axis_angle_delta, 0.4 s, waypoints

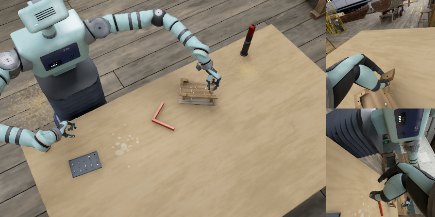R 447 -113 165, 15 46 -88, -79 59 18, 17, tips 13 18 105, 13 60 106, 6 37 62. L 591 597 161, 30 -38 -88, -67 -74 9, 5, tips 13 -27 104, 13 -51 106, 6 -38 53. Base. Camera 1246 -109 1492, -44 27 -86, 53 85 0

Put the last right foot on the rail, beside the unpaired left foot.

right position: -2.2 -4.2 -1.8; rotation: -0.53 -0.09 0.84 18.2; gripper: 1.9; thumb: 0.0 -0.1 0.0; index: 0.0 0.1 0.0; middle: 0.0 0.0 0.0
left position: 0.1 5.3 -4.2; rotation: 0.80 -0.09 0.59 7.6; gripper: 0.0; thumb: 0.1 -1.2 -0.3; index: 0.2 1.2 -0.4; middle: 0.0 0.0 0.0
base: 0.0 0.0 0.0
